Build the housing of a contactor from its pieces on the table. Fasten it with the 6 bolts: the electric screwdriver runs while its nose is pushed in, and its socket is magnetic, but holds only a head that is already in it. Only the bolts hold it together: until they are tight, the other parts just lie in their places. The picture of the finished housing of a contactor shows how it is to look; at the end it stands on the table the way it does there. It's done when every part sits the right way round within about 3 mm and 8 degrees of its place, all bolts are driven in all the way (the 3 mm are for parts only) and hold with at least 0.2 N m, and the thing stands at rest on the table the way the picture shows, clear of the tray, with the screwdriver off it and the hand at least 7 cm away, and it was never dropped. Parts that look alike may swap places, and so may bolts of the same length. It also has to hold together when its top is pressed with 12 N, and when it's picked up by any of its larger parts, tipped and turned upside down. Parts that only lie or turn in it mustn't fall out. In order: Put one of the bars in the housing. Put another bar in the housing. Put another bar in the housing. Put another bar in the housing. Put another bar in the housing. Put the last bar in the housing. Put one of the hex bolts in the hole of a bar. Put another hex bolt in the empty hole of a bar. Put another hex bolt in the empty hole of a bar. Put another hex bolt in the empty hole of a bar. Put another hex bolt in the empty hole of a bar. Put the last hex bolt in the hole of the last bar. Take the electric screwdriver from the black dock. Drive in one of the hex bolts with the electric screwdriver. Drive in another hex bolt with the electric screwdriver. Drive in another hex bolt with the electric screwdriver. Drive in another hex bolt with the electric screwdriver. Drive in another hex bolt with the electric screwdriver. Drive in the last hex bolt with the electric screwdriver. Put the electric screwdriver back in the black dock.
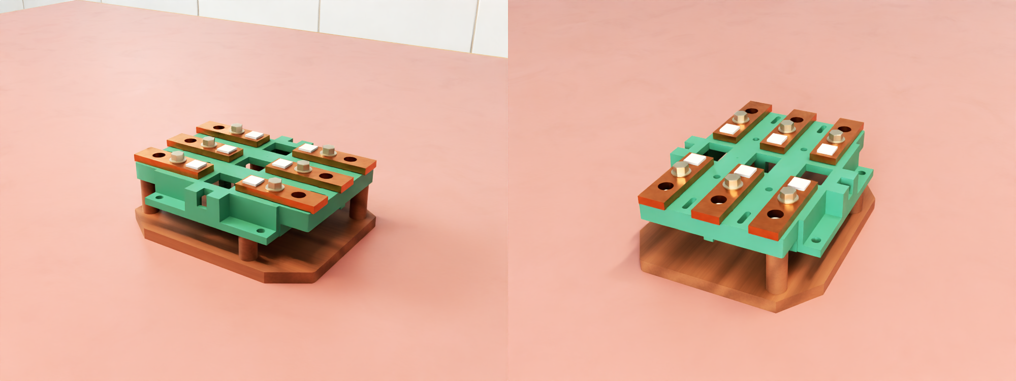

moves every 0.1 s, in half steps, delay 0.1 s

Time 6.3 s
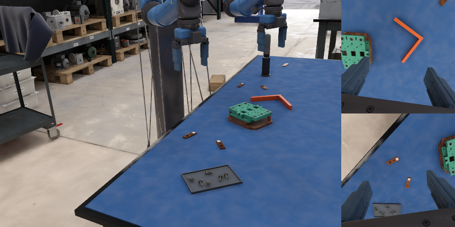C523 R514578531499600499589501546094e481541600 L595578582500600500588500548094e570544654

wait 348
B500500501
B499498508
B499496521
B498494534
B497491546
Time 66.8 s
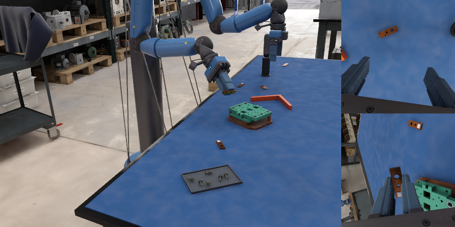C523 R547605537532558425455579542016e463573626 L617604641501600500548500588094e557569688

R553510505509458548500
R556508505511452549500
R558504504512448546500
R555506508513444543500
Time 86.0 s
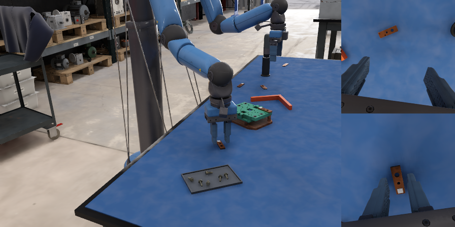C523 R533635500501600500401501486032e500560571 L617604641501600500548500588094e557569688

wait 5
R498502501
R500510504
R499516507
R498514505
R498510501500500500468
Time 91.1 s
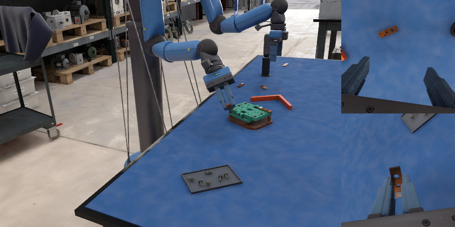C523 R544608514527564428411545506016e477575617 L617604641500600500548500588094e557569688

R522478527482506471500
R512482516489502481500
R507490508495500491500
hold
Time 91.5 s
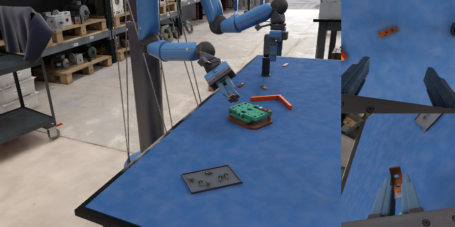C523 R547604519534552422419558503016e472574622 L617604641501600500548500588094e557569688

hold
hold
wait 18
R505500504502498503500
R512504509505494509500
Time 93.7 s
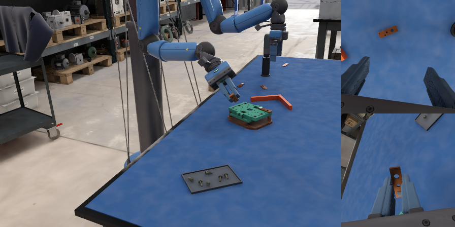C523 R547605519534553422418558503016e472574621 L617604641501600500548500588094e557569688

R522508515510486517500
R534510520515480526500
R544510526519474533500
R550510532523466537500
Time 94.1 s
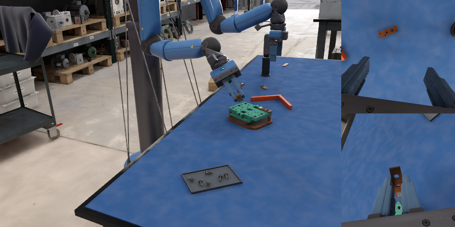C523 R554607523533567434409541495016e478575616 L617604641501600500548500588094e557569688

R550510536526460538500
R548512540528458537500
R541518537530458536500
R539524533531458535500
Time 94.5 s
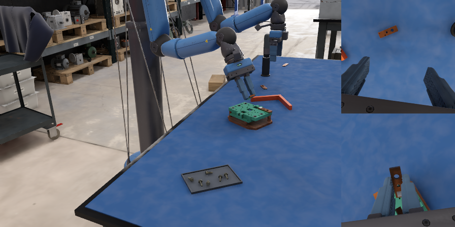C523 R564609530529585456405519475016e486574608 L617604641501600500548500588094e557569688

R532534528535462533500
R525540525536466532500
R519542521533472530500
R514540517528478525500
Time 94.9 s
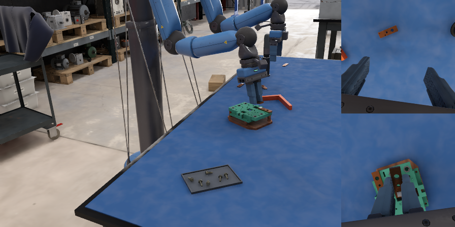C523 R571617536513598486412505452016e501570596 L617604641501600500548500588094e557569688

R508534514522484520500
R505526509514490513500
R503518505506496506500
R501508502
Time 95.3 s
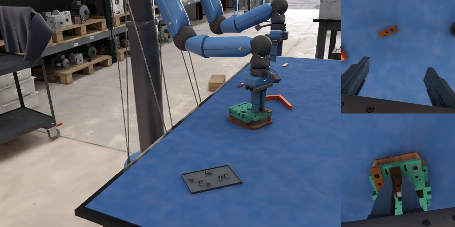C523 R573625538500600502418501443016e511564588 L617604641501600500548500588094e557569688

R500504500
R501502497500500500500
hold
hold
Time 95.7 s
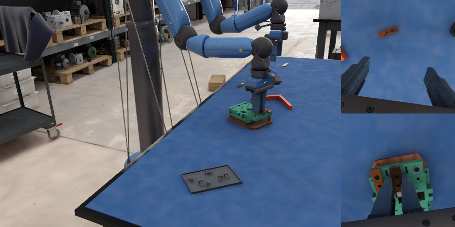C523 R573625538500600502418501443016e512564588 L617604641501600500548500588094e557569688

hold
hold
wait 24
R498502501
R497504499
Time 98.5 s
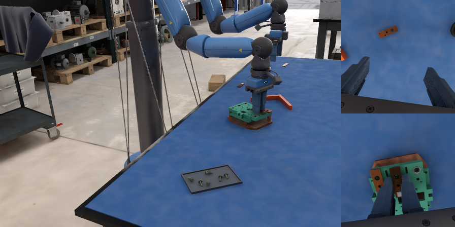C523 R573625538500600502418501443016e512564588 L617604641500600500548500588094e557569688

R497506499
R499506498
hold
R499504498
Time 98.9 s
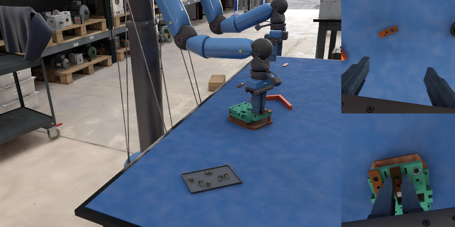C523 R573626538500600502418501443016e512564588 L617604641501600500548500588094e557569688

hold
R502506499
hold
R500504500
hold
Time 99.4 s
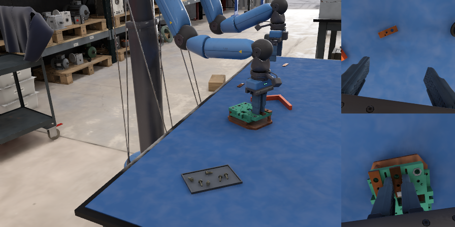C523 R573627538500600502418501443016e512564588 L617604641501600500548500588094e557569688

hold
R499502498
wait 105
R499502498500500500515
R499502498500500500506
hold
hold
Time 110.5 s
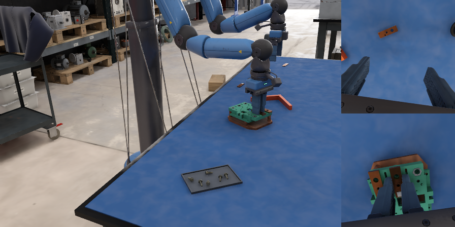C523 R573627538500600502418501443022e512564588 L617604641501600500548500588094e557569688

hold
R500500500 L506498506
R500498500 L512496514499500498500
R500492504 L524492526498500497500
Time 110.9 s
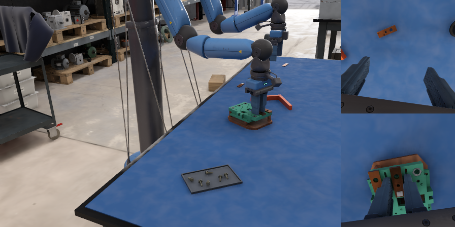C523 R573627538500600502418501443022e512564588 L618604642501600500548500588094e557569689

R502486508499502498500 L533492539498500497500
R503482521498508497500 L545492555498500497500
R503480537497512495505 L555490565
R502482556496518493500 L560494570
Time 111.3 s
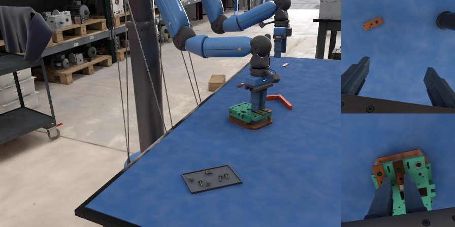C523 R573624541502600501415502447022e510565590 L626602652503600498548500588094e559569691

R502486572498526492503 L561502567
R502490586500530491500 L552508560503500501500
R505494594500532491500 L545506551504500503500
R506498596500532491500 L530504538502500503500
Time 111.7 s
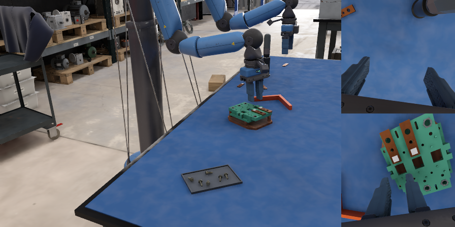C523 R574621558509600497407507465027e503570600 L639603666502600499548500588094e566567695

R507500595502530492500 L520504523501500502500
R507502597506528494500 L509502511
R507504597507528496503 L502500503
R505502598507528496500
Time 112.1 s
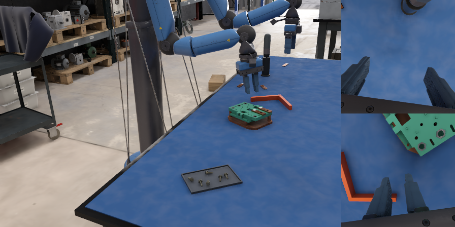C523 R576621583514599496401513490025e493573610 L643603671501600499548500588094e570565696

R502500598509528495504
R504500597510528497500
R506498596509526500500
R506500596509526500500
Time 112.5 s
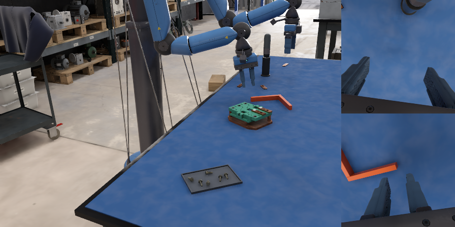C523 R577621604515599499402516512029e490574614 L643603671501600499548500588094e570565696

R507504597509526500500
R504508597510524501500
R503512590509524504505
R502520589507526508500
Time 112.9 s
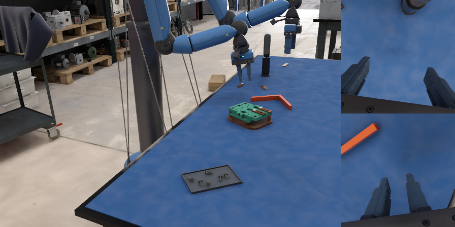C523 R577622623515599501405514529029e490574616 L643603671501600500548500588094e570565696

R501528587504526511500
R500534582503524514500
R499538576502522515497
R499536563500518512500
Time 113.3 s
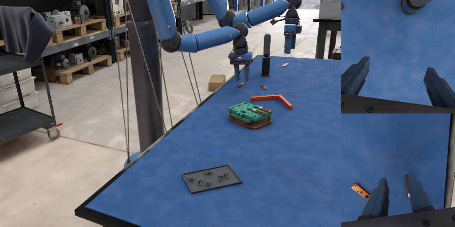C523 R578629642507600501412505547034e497573620 L643603671501600500548500588094e570565696

R500530546500512509500
R501520527501508506507
R501512511
R499506503
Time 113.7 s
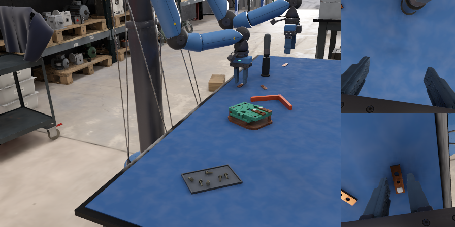C523 R578635651501600500416500555031e503571624 L643603671501600499548500588094e570565696

hold
hold
hold
hold
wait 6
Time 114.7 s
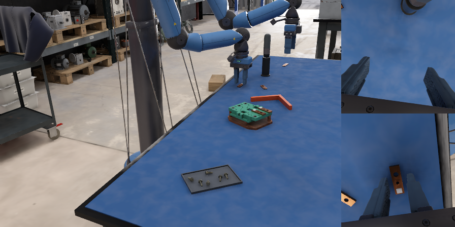C523 R578636651501600501416500555031e503571624 L643603671501600499548500588094e570565696

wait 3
R500502500
R502506499
R503510498
R502510499
R500508500500500500469
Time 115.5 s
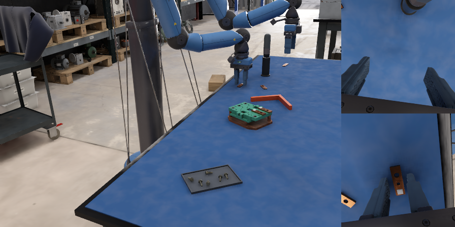C523 R578637651501600501416500555031e504571624 L643603671501600499548500588094e570565696

R500504500
R500502500
hold
hold
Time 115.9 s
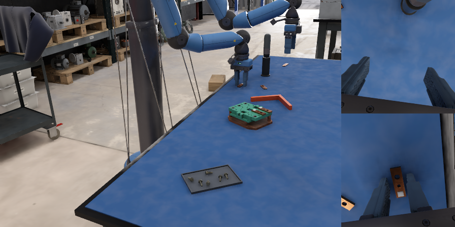C523 R578638651501600501416500555024e504571624 L643603671501600499548500588094e570565696

hold
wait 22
R500496500
R499492498499502498500
R498480488496506493500
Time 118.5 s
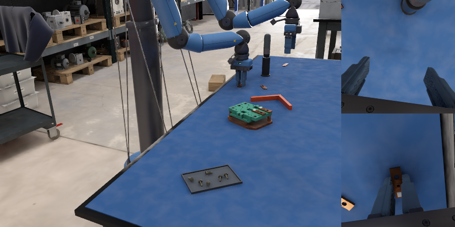C523 R578638651501600501416500555016e504571624 L643603671501600499548500588094e570565696

R498470476493508488500
R501458461489514481500
R504450445485522477500
R499454429478528473500
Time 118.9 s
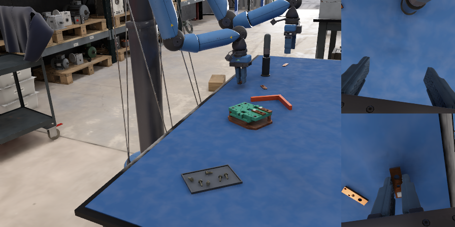C523 R579630644512599494423514562016e495573621 L643603671501600499548500588094e570565696

R493464414471532473500
R491474406467536475500
R489484403464538477500
R487490399462538478500
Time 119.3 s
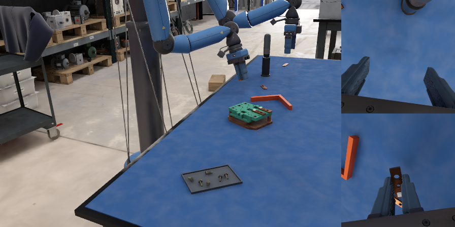C523 R577623625527591468445542573016e486574618 L643603671501600499548500588094e570565696

R487494399460538479500
R486496402460536481500
R486496405458534482500
R487492416462530485500
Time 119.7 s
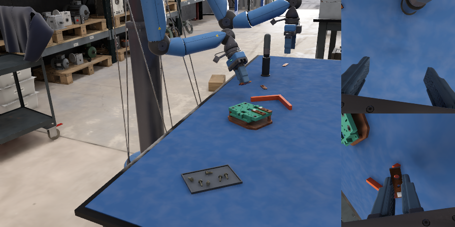C523 R575622606527575440471566569016e484575617 L643603671501600499548500588094e570565696

R489490428467524486500
R491494448476516490500
R494500469485510494500
R497500486492506498500
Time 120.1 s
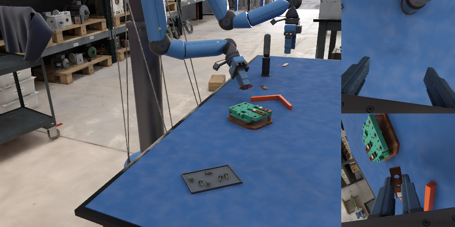C523 R572621590520555419491584554016e485575617 L643603671501600499548500588094e570565696

hold
hold
hold
R499500498
hold
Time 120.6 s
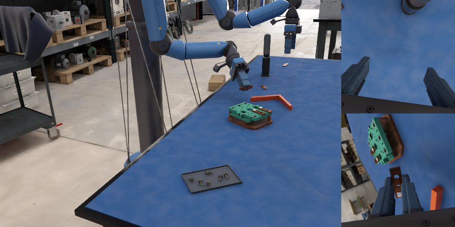C523 R572621589519553417492585552016e485574617 L643603671501600499548500588094e570565696

hold
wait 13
R499500498501498502500
R500498491502496508500
R498496480505494518500
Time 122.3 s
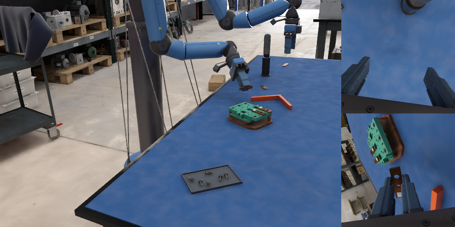C523 R572621588519553418490584553016e485575617 L643603671501600499548500588094e570565696

R497492470510488531500
R493492456516482541500
R491492443522476552500
R490494437525468557500
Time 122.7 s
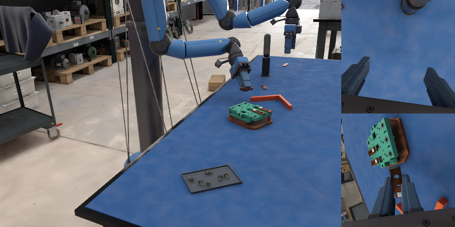C523 R571620581513563424468576557016e485575616 L643603671501600499548500588094e570565696

R491496434527460556500
R492498436528454551500
R491502439531450547500
R491502439531446542500
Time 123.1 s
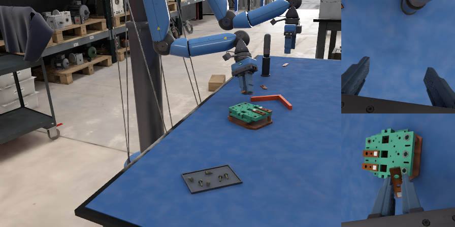C523 R568619565501583444422536552016e491574612 L643603671501600499548500588094e570565696

R493502439531440535500
R495500443533436530500
R495502443532434524500
R495504443531432519500
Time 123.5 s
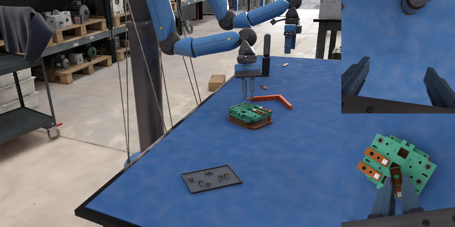C523 R567619551498594467401503514016e498572605 L643603671501600499548500588094e570565696

R498508444531432515500
R499510445531434510500
R499514453528440505500
R499516462523452501500
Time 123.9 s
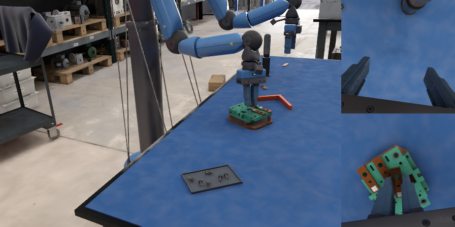C523 R566621540499599488405495470016e504569596 L643603671501600499548500588094e570565696

R500514475516466500500
R499510487510478501500
R500508496
R499504498500498500500
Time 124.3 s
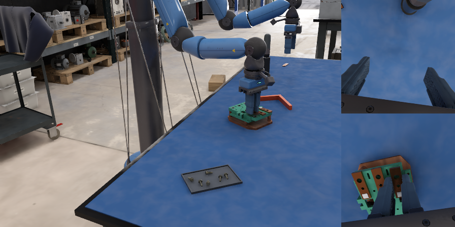C523 R566625533499600502418500443016e509565587 L643603670501600499548500588094e570565696

hold
R499502498
hold
hold
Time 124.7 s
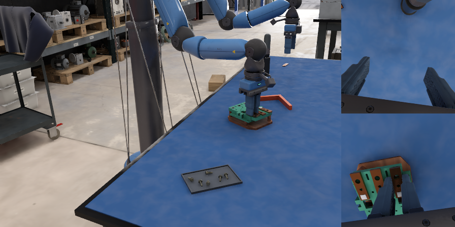C523 R566626533499600502418500443016e509565587 L643603671501600499548500588094e570565696

R500498500
hold
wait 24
R498502501
R501504502
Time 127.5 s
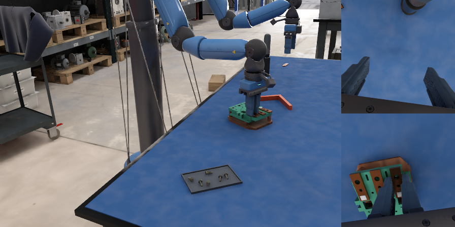C523 R566626533499600502418500443016e509565587 L643603671501600499548500588094e570565696

R501504502
R500502500
R497504499
R499504498
hold
R502504499
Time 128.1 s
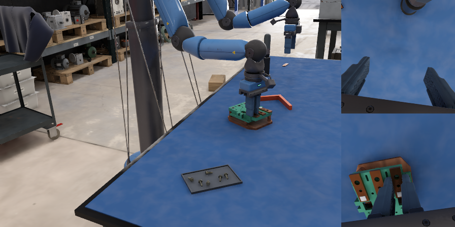C523 R566626533499600502418500443016e509565587 L643603671501600499548500588094e570565696

R500504500
hold
R498506501
hold
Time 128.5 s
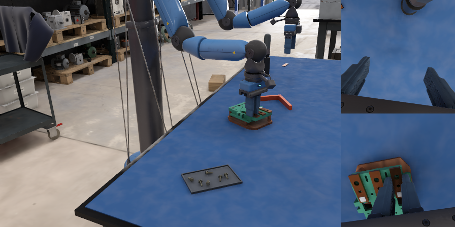C523 R566627533499600502418500443016e509565587 L643603670501600499548500588094e570565696

hold
hold
R500502500
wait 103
R498502501502500499515
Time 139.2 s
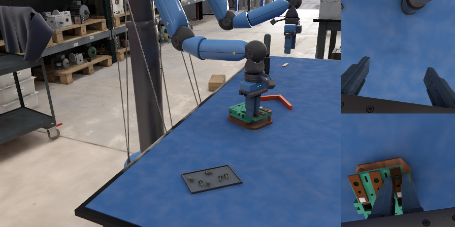C523 R566627533499600502418500443016e509565587 L643603671501600499548500588094e570565696

R498502501502500499506
hold
hold
hold
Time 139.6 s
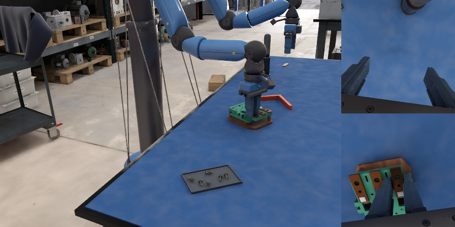C523 R566627533500600502418501443028e509565587 L643603671501600499548500588094e570565696

hold
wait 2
R500500500 L496502497500498500500
R500498500 L490504490500494500500
R500492500 L479506480498490497495
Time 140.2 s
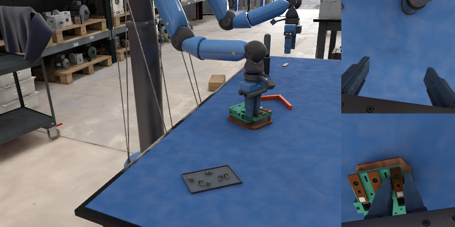C523 R566627533500600502418501443022e509565587 L642603670501600499547500588094e569565696

R501482502499500498500 L464510469496484493500
R500468504500502491504 L451512458492478491489
R500452509499502482500 L441512448491474489500
R500438516500504472503 L434510441489472488495
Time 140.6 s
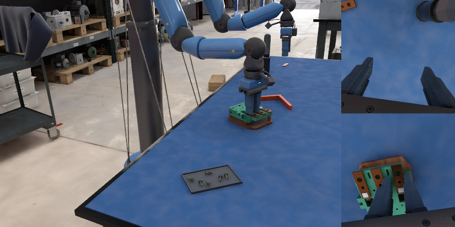C523 R566622534504600502417505444022e505567589 L634606662507600496534501594083e558570696

R499424523500504463500 L430508436484470488500
R497416531504504459506 L431512438486470492496
R498420538512504456500 L438524443490474499500
R498432542521504456505 L445542451493478504500
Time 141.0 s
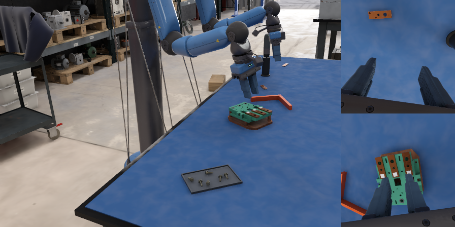C523 R566605539532595503420529447025e495571596 L618609648516598490512508599074e546573698

R499452551532504459500 L451558461500482509500
R497470557543502462503 L458568471506486515500
R492480559553502463500 L467572477510488517500
R489482559560500464503 L474570482511490515503
